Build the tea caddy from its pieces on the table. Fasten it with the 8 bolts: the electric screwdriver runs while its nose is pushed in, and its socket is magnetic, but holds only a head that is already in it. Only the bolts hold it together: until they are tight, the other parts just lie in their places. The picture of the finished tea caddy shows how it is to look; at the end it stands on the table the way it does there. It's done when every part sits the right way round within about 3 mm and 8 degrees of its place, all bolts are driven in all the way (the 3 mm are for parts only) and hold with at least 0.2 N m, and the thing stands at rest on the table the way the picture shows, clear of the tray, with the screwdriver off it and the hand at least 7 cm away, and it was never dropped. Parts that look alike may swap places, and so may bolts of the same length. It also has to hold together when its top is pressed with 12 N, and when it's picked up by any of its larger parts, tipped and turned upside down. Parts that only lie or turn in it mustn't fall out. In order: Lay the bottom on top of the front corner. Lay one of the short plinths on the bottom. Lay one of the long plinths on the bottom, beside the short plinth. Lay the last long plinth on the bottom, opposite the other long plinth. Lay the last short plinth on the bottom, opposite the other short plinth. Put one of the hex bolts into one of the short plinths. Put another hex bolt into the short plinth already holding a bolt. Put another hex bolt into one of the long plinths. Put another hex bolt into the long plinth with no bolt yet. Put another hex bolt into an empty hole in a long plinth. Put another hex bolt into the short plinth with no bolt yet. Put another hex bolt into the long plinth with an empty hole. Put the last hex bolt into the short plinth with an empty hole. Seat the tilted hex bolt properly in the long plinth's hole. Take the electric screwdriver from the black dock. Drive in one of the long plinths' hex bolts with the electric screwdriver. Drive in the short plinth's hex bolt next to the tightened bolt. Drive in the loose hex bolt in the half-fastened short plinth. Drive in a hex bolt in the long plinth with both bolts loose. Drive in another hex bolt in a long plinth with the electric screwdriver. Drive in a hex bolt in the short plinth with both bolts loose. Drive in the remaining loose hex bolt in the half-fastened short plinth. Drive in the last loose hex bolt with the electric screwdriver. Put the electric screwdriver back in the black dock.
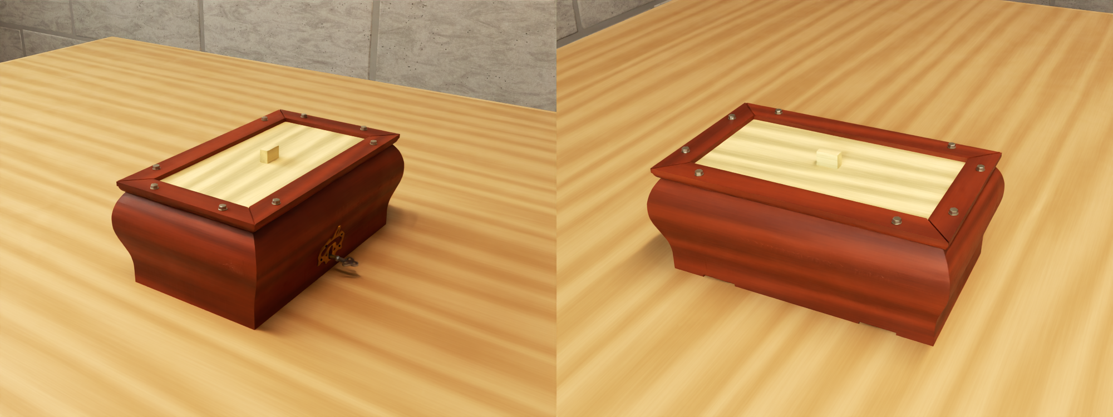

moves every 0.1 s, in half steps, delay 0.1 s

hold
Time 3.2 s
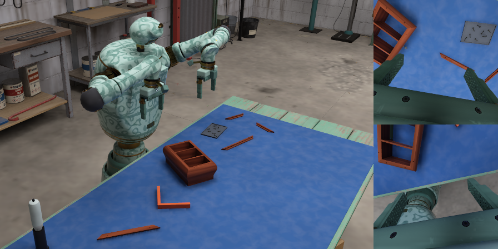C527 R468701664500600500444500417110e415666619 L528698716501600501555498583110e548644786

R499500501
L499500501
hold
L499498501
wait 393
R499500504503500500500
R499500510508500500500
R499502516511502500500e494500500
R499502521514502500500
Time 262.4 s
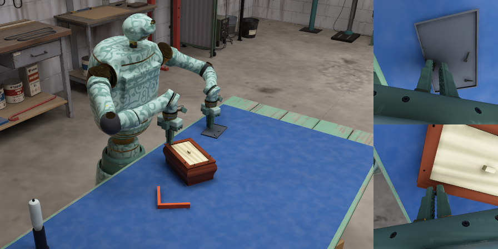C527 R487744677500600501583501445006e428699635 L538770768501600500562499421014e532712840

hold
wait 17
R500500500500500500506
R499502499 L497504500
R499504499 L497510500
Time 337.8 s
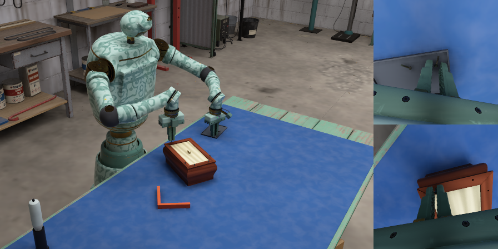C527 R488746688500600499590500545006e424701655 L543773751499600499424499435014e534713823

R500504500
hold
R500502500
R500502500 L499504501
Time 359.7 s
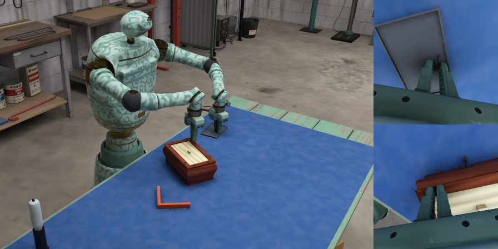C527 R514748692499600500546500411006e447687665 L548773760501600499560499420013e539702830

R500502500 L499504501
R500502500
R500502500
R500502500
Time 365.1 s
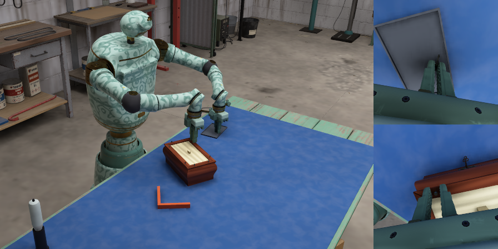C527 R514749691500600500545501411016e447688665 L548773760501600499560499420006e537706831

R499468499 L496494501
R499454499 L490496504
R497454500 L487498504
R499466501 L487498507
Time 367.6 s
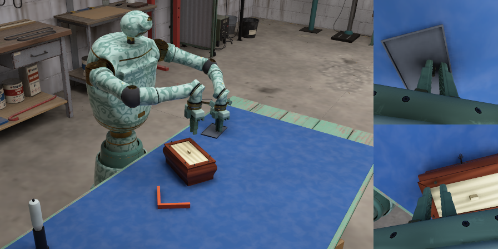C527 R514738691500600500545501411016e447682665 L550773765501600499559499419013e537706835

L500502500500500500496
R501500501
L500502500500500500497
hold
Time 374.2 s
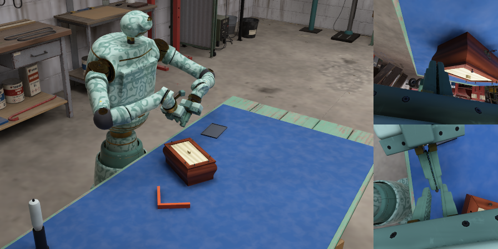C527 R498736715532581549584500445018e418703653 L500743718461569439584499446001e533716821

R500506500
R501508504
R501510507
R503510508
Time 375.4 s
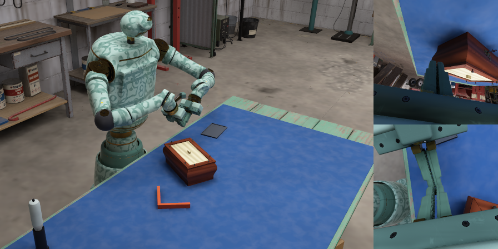C527 R499739716532581549584500445006e419705654 L500743718461569439584499446001e533716821

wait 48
L500498500500500500514
L500498500500500500509
hold
hold
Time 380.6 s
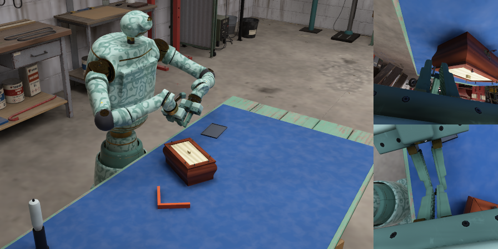C527 R499739716532581550584500445006e419705654 L500743718461569439584499446011e533716821

R499498499 L500498503
R497498497 L503494506
R496496493 L507488513
R497496489497500503500 L511482520
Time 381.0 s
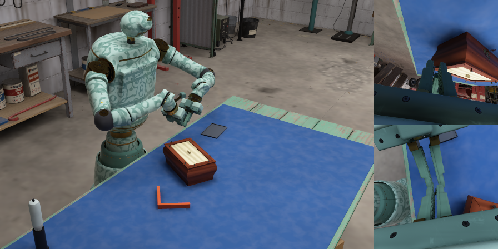C527 R499739716532581549584500445006e418705654 L501742719461569439584499446010e533715822

R500498483490500507500 L517478528501500499500
R505500475479500513500 L524474538508500494500
R512502465470500519500 L530470546514500491500
R518504453461500526500 L539472561520500489500
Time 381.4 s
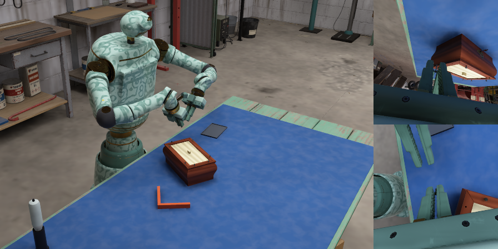C527 R500739711526588540583500445006e421702654 L505737726464573442584499446010e536711827

R519504446455500529500 L546478576524500484500
R518504448455500529500 L552484587528500483500
R512506456462500524500 L552492587528500483500
R508514466470500519500 L554500587528502483500
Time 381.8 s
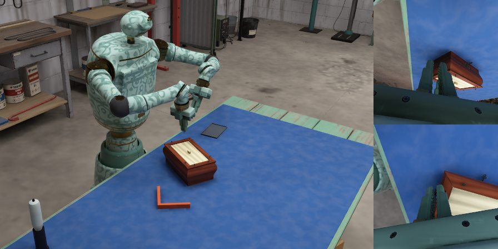C527 R504740700507599512584501445006e435690657 L516733742473586456584499446010e539699836

R505520477480500511500 L554504587528502483500
R501518490 L556506589530500481500
R499514499 L559504592530500481500
L556502589531500483500
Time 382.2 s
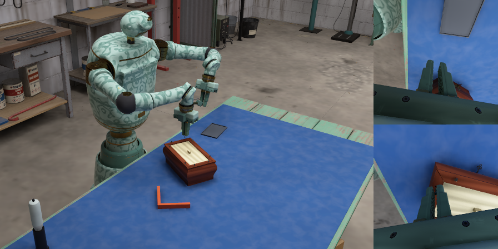C527 R505744696499600500584501445006e441688661 L528733761485595474584498446010e539691846

R499502501 L553500586531500483500
L549498576525500483500
L543498568523500486500
L529498548517500491500
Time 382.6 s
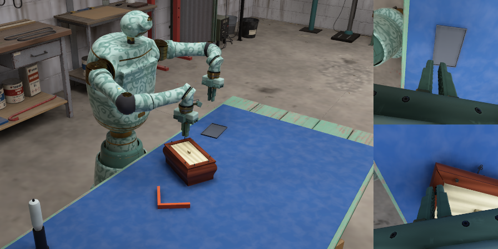C527 R505745696499600500584500445006e441688661 L539733778497600493584499445010e537685853

L517498528511500494500
L509500514
hold
hold
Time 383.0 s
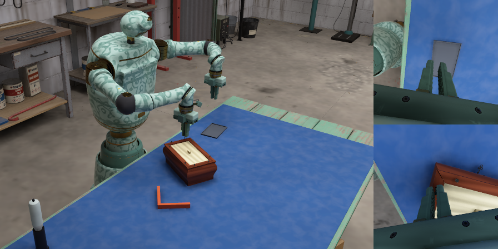C527 R505745696499600500584501445006e441688661 L543733784501600500584499445010e536683856

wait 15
R499502499
R499504499
R497506500
R499506501
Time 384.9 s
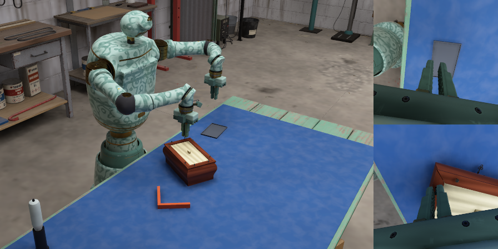C527 R505745696499600500584501445006e441689661 L543733784501600500584499445010e536683856

R500506500
R500504500
R499502501
R499502501
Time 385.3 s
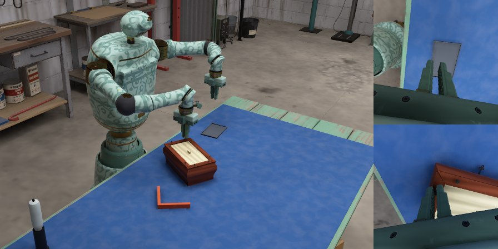C527 R505747696499600500584501445006e441690661 L543733784501600500584499445010e536683856

R500502500
R499502499
R499502499
R500502500
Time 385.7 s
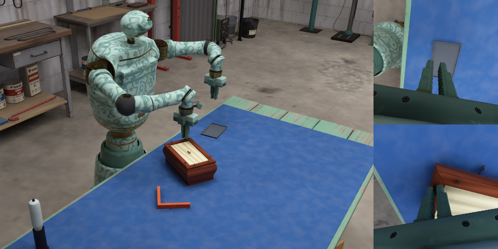C527 R505747696499600500584501445006e441690661 L543733784501600500584499445010e536683856

R500502500
R500502500
R500502500
R499504501
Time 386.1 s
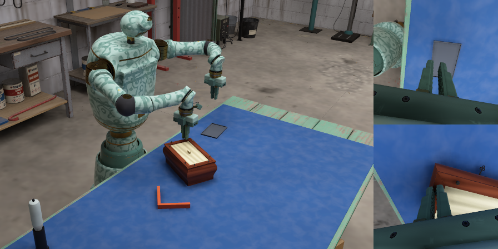C527 R505748696499600500584501445006e441690661 L543733784501600500584499445010e536683856

hold
R497504500
R499502499
hold
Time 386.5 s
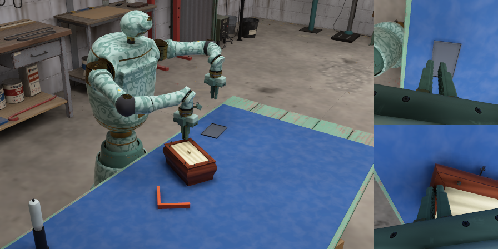C527 R505748696499600500584500445006e441691661 L542733784501600500584499445010e536683856

hold
hold
hold
hold
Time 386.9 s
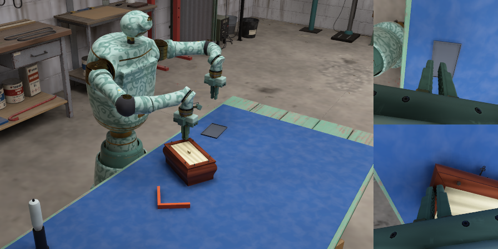C527 R505748696499600500584501445006e441691661 L542733784501600500584499445010e536683856

R499504499
hold
hold
hold
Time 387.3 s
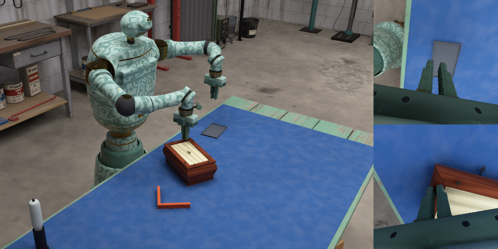C527 R505748696500600500584500445006e441691661 L542733784501600500584499445010e536683856

hold
hold
Re503478500
hold
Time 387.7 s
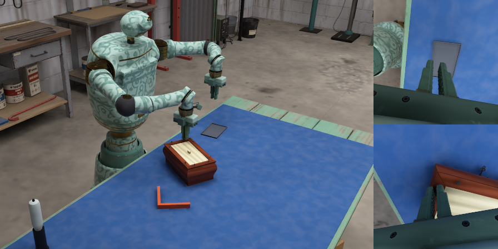C527 R505748696500600500584501445006e441691661 L542733784501600500584499445010e536683856

hold
hold
hold
hold
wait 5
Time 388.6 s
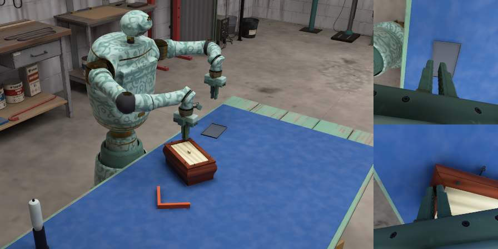C527 R505748696499600500584500445006e441688661 L542733784501600500584499445010e536683856

hold
hold
hold
hold
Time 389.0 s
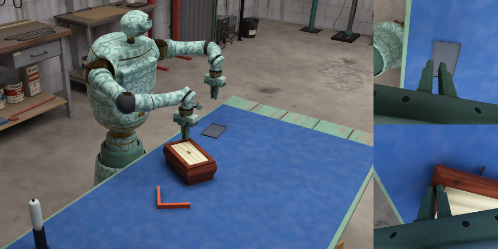C527 R505748696499600500584500445006e441688661 L542733784501600500584499445010e536683856

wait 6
R499504499499500501515
R499504499499500501510
hold
hold
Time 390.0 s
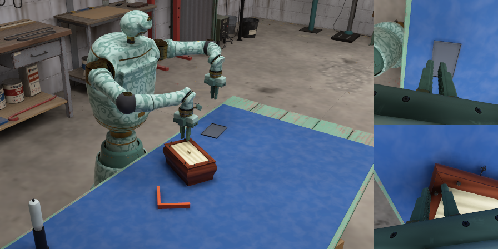C527 R505749695499600500584501445021e441688661 L543733784501600500584499445010e536683856

hold
hold
R500498500500500500505
hold
R499496501
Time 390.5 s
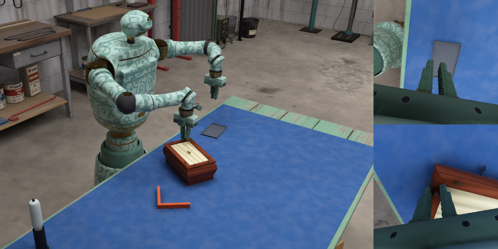C527 R505749695499600500584501445016e441688661 L543733784501600500584499445010e536683856

R499486501
R497474500
R494458494
R487450487497500500500
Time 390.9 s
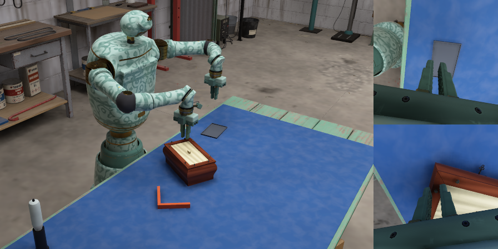C527 R505746696499600500584501445016e441686661 L543733784501600500584499445010e536683856

R472460472496502501500
R456478456494502503500
R443498441492500503500
R440514438492500503500
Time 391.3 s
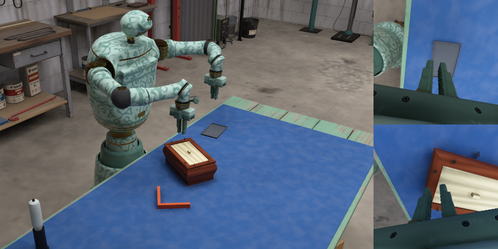C527 R499738690498600497583500444016e435680657 L543733784501600500584499445010e536683856

R450526448494500503500
R464532462494500503500
R481526479
R490518493
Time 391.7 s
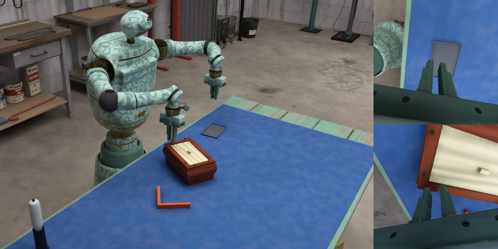C527 R488743678497600492583498444016e424682652 L542733784501600500584499445010e536683856

hold
R499502501
hold
hold
hold
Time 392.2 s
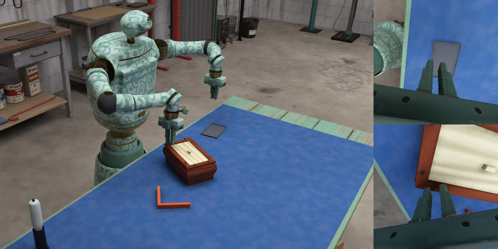C527 R487745677496600491583498444016e423684652 L542733784501600500584499445010e536683856

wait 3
R500500500
R499504501
R499510501
R499512501
R497510500
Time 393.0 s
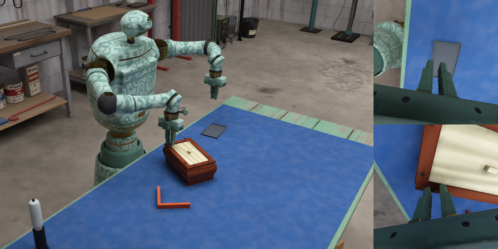C527 R487747677496600491583498444016e423684652 L542733784501600500584499445010e536683856

hold
R500500500
R500498500499502499484
hold
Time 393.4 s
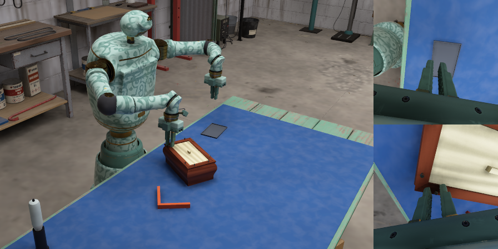C527 R487748677496600491583498444016e423685652 L542733784501600500584499445010e536683856

R499500501500500500500
R500500500
hold
hold
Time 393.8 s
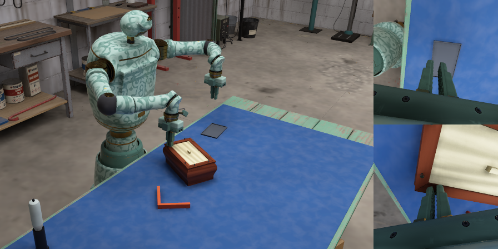C527 R487748677496600491583498444006e423685652 L542733784501600500584499445010e536683856

hold
hold
hold
hold
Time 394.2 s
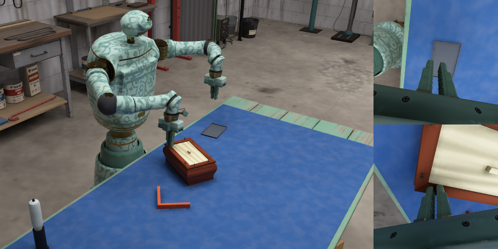C527 R487748677496600491583498444006e423685652 L542733784501600500584499445010e536683856

hold
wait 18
R499498501
hold
R500496500
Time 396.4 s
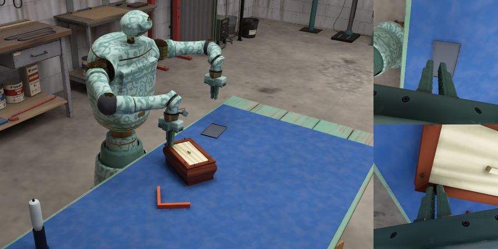C527 R487748677497600491583498444006e423685652 L542733784501600500584499445010e536683856

R500494500
hold
R499496501
hold
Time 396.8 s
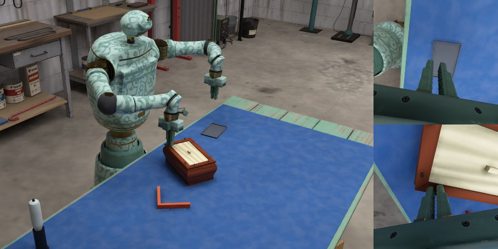C527 R487747677496600491583498444006e423685652 L542733784501600500584499445010e536683856

hold
hold
hold
hold
